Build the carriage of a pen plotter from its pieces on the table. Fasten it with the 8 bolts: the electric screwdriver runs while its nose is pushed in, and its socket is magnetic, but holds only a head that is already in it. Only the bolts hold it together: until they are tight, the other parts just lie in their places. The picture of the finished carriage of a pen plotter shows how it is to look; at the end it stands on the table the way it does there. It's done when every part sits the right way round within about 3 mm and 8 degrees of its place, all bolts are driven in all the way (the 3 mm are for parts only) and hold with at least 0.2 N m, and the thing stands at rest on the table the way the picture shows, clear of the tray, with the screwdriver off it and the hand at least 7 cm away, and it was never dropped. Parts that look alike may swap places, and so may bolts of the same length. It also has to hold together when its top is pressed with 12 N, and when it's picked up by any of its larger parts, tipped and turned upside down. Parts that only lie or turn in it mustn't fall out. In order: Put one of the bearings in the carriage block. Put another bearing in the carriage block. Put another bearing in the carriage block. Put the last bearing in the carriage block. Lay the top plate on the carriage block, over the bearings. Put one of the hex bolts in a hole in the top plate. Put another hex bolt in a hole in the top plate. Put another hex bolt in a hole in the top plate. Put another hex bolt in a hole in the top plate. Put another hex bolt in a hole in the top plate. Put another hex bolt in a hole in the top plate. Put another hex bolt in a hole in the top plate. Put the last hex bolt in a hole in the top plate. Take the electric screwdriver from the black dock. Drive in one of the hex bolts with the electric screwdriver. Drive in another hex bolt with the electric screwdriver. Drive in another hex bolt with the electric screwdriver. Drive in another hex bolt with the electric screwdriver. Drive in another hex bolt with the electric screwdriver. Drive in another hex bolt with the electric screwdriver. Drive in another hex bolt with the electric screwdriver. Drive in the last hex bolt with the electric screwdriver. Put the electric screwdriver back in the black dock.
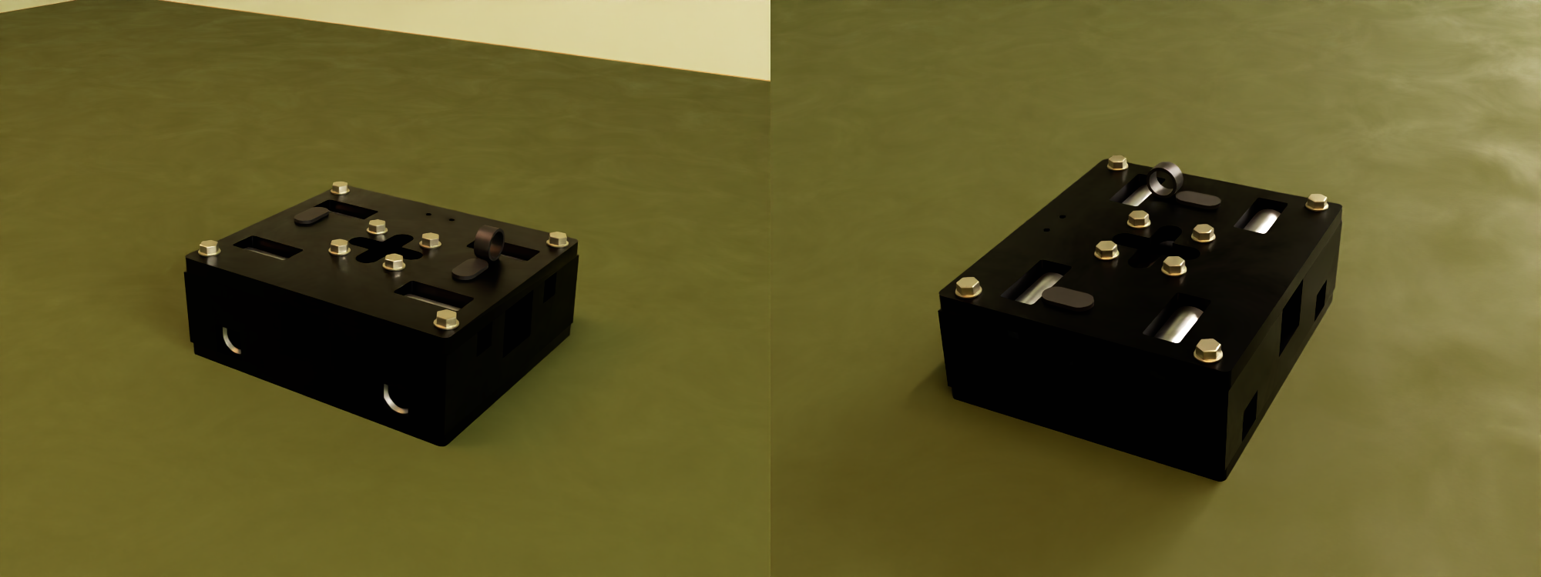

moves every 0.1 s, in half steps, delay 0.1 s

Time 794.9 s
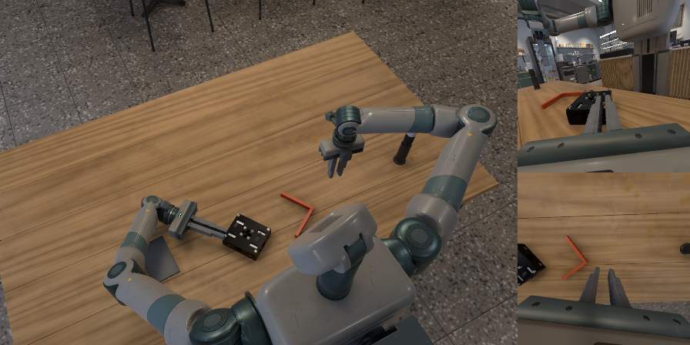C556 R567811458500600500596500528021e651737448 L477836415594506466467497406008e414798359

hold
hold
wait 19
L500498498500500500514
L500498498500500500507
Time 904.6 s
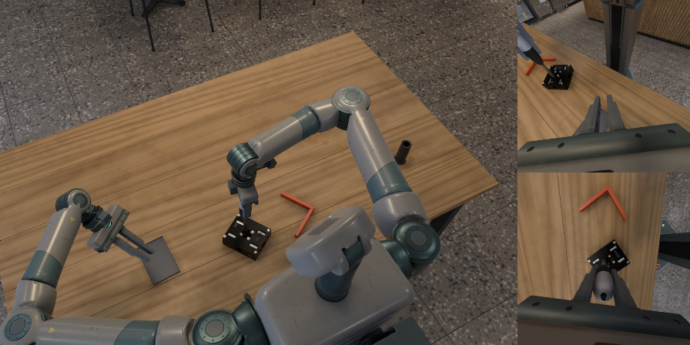C556 R493809423500600500530500404035e568735463 L424808383564573477468498405015e379755314

hold
hold
R502508498
R502508498
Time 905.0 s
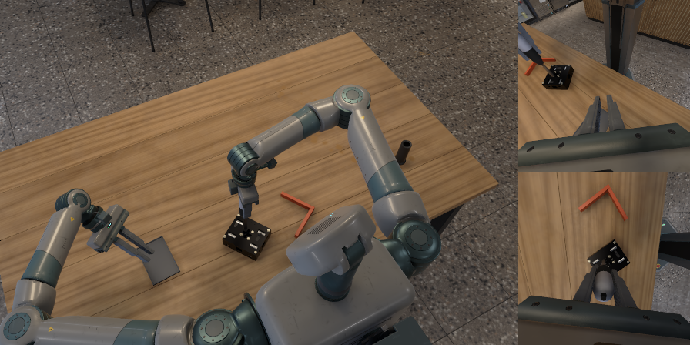C556 R493809423499600500530500404035e568734463 L424808383564573477468498405015e379754314

hold
R504508497
R504508497
R504508497
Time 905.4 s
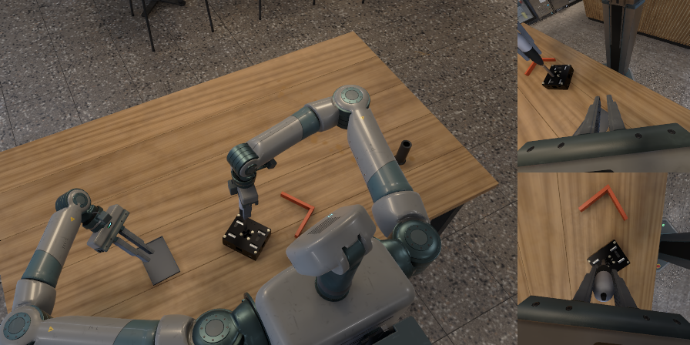C556 R493809423500600500530500404035e568734463 L424808383564573477468498405015e379754314

hold
R504508497
R502510498
hold
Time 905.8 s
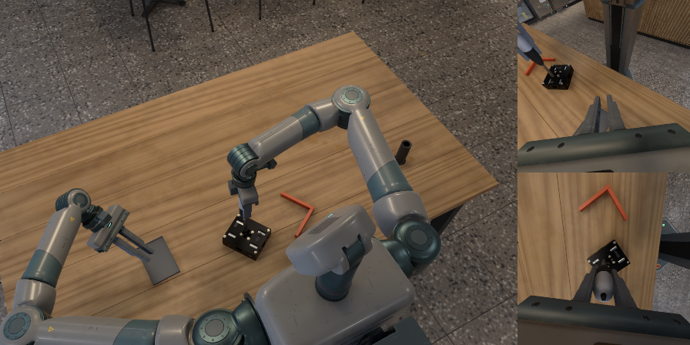C556 R493810423500600500530500404035e568734463 L424808383564573477468498405015e379754314

hold
hold
hold
hold
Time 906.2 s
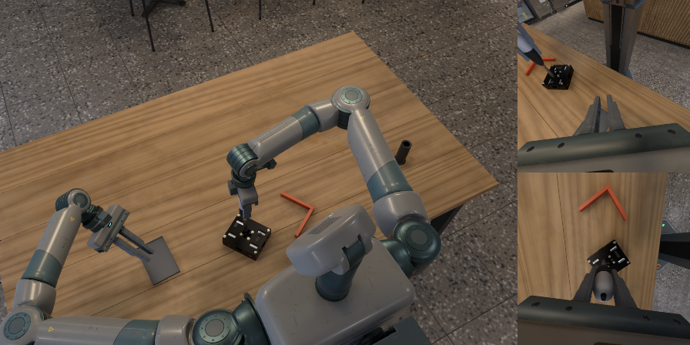C556 R493810423500600500530500404035e568734463 L424808383564573477468498405015e379754314

hold
hold
hold
hold
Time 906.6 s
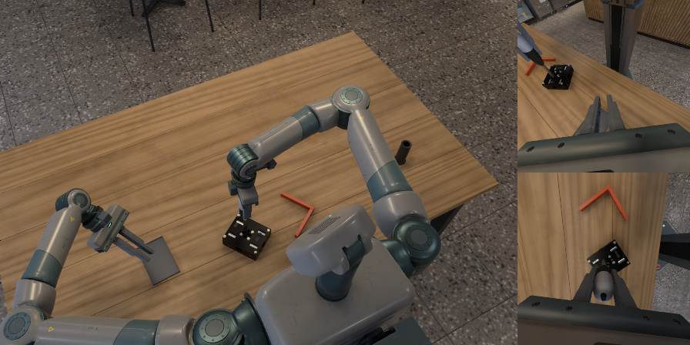C556 R493810423500600500530500405035e568734463 L424808383564573477468498405015e379754314

hold
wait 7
R502502498
R502494498
R501482496
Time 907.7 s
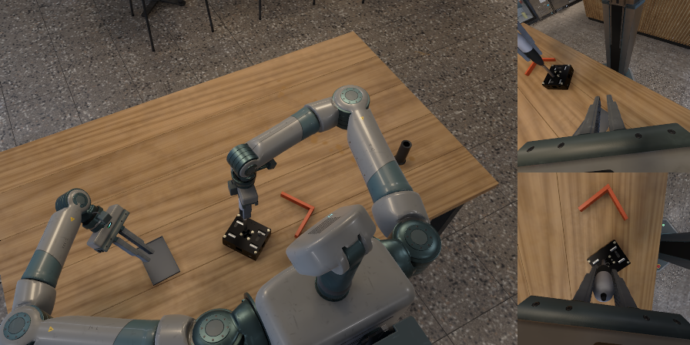C556 R493810423500600500530500404035e568734463 L424808383564573477468498405015e379754314

R501468492
R495464482
R487460470
R487476466
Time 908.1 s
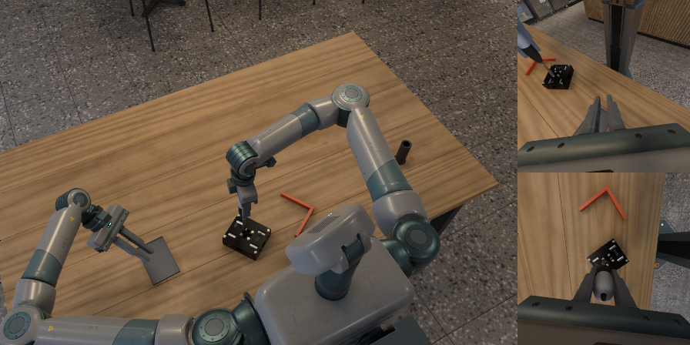C556 R492806422499600500530500404035e568732463 L424808383564573477468498405015e379754313

R487492466
R491504477
R494508487
R499506496
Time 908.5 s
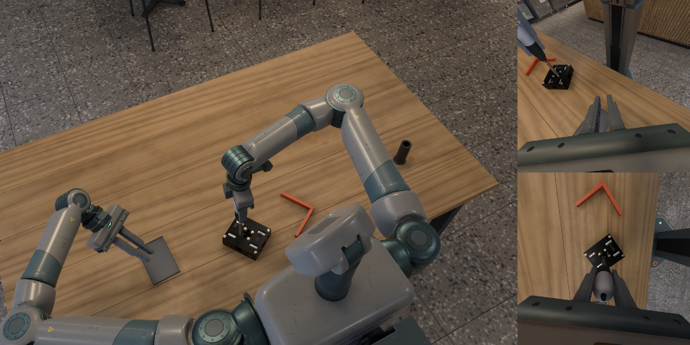C556 R490805417500600500530500404035e563731461 L424808383564573477468498405015e379754313

hold
hold
hold
hold
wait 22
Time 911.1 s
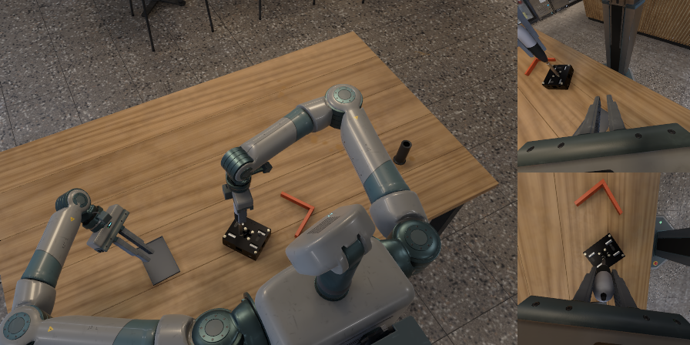C556 R490806417499600500530500404035e562732461 L424808383564573477468498405015e379754313

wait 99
R504498499
R504500499
R504504499
R504506499
R504508499
R502508500
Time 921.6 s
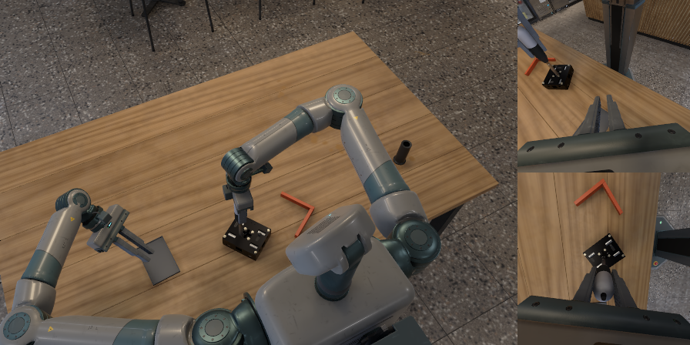C556 R490807417500600500530500404035e563732461 L424808383564573477468498405015e379754313

R502512500
R502516500
hold
R504512497
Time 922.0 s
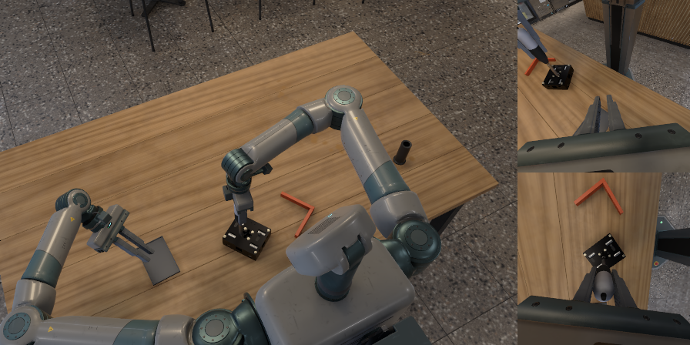C556 R490808417499600500530500404035e562733461 L424808383564573477468498405015e379754314

hold
R504512497
R504512497
hold
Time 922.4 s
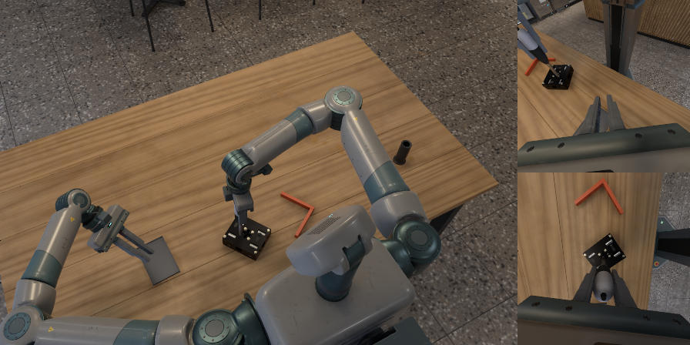C556 R490808417499600500530500404035e562733461 L424808383564573477468498405015e379754314

R502506498
hold
R504506497
R504508499
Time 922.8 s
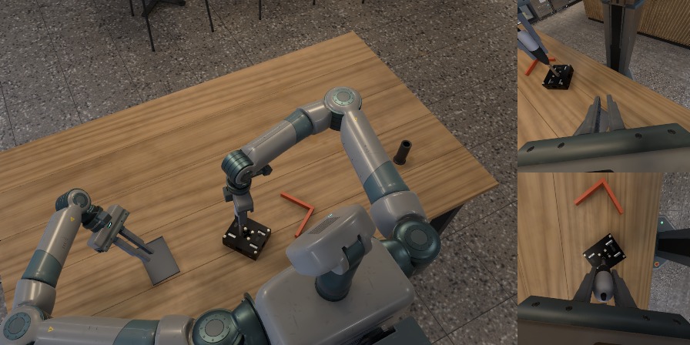C556 R490809417500600500530500404035e562734461 L424808383564573477468498405015e379754314

hold
hold
R502508498
R502508498
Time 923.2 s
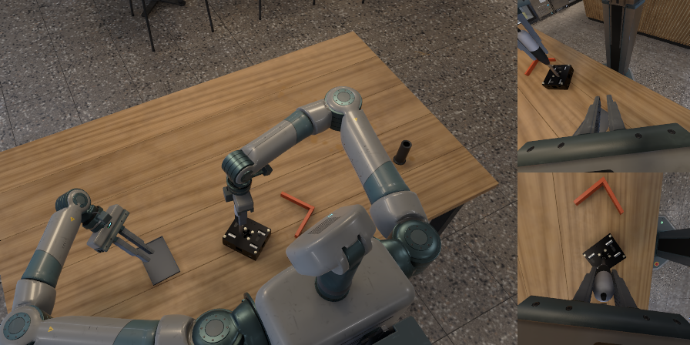C556 R490809417499600500530500404035e563734461 L424808383564573477468498405015e379754314

hold
hold
R502508498
hold
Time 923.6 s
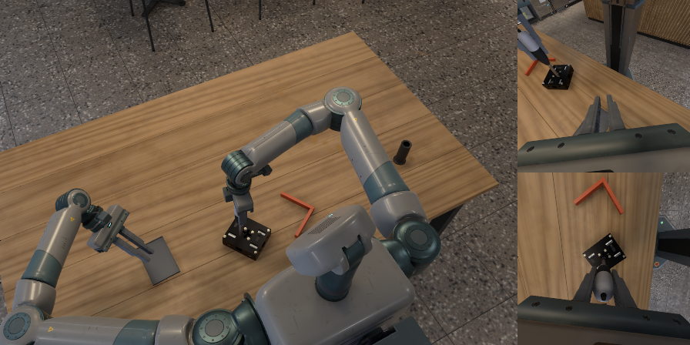C556 R490809417500600500530500404035e562734461 L424808383564573477468498405015e379754314

R502508498
hold
R502508498
hold
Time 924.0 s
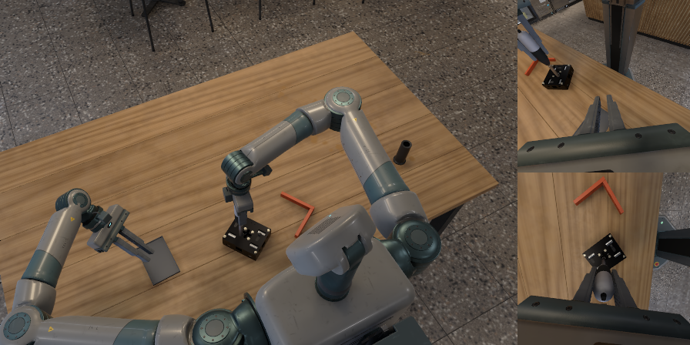C556 R490810417500600500530500404035e562734461 L424808383564573477468498405015e379754314

R502508498
R502508498
R502508498
hold
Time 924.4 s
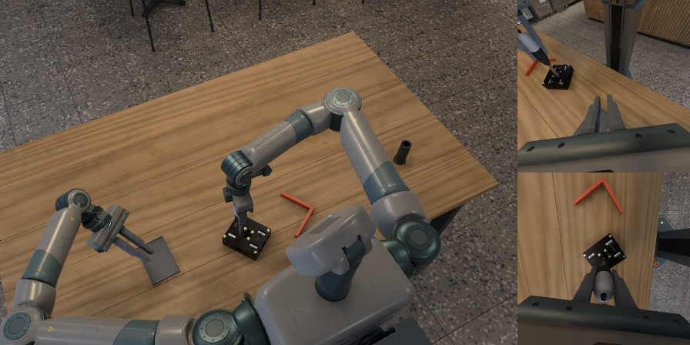C556 R490810417500600500530500404035e562735461 L424808383564573477468498405015e379754314

hold
hold
hold
hold
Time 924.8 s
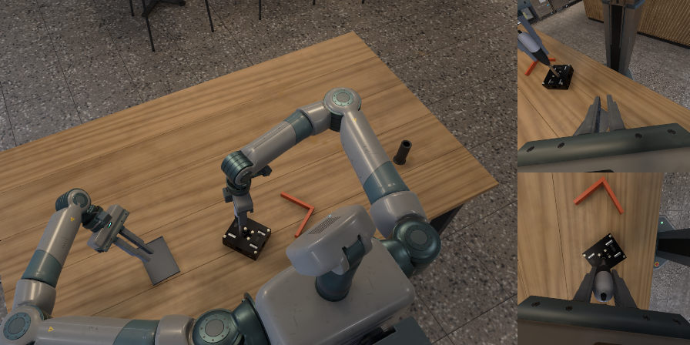C556 R490810417500600500530500404035e562735461 L424808383564573477468498405015e379754314

hold
R502506498
hold
hold
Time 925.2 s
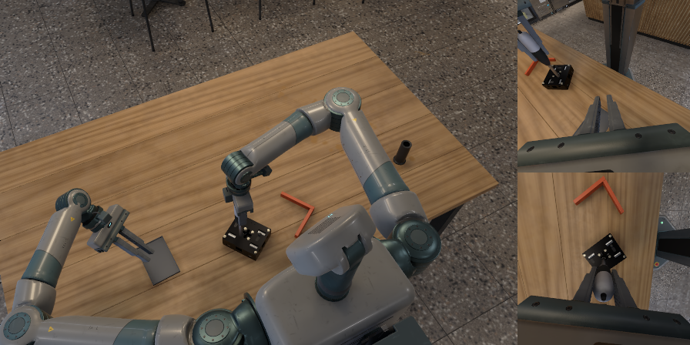C556 R490810417500600500530500404035e562735461 L424808383564573477468498405015e379754314

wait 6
R502502498
R502494498
R500480498
R493466497
R477460493
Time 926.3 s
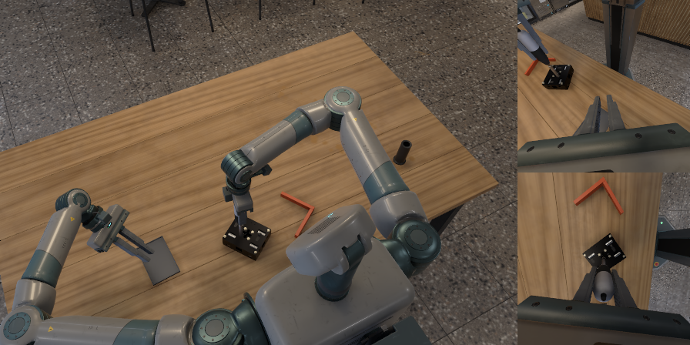C556 R490809417500600500530500404035e562734461 L424808383564573477468498405015e379754314

R450462489
R437478487
R434494490
R448502492
